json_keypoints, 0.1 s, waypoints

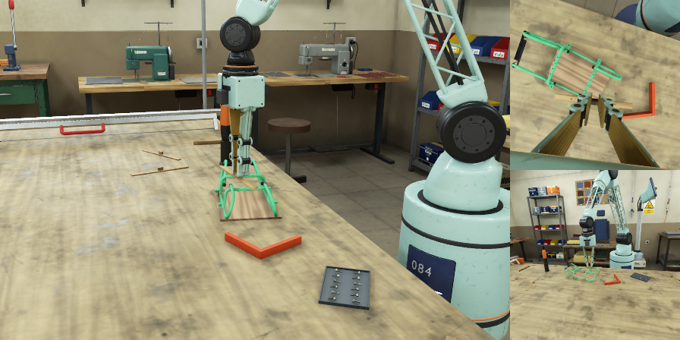R 355 -447 141, 1 2 -100, 26 96 2, 17. Base. Camera 1216 564 547, -64 -71 -30, -74 67 1
{"arm": {"points": [353.1, -449.2, 261.3, 349.7, -464.4, 140.9, 359.4, -429.1, 141.7]}, "base": [0.0, 0.0, 0.000]}

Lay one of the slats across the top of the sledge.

{"arm": {"points": [339.9, -467.0, 264.2, 334.5, -479.2, 144.0, 344.7, -451.7, 144.4]}, "base": [0.0, 0.0, 0.001]}
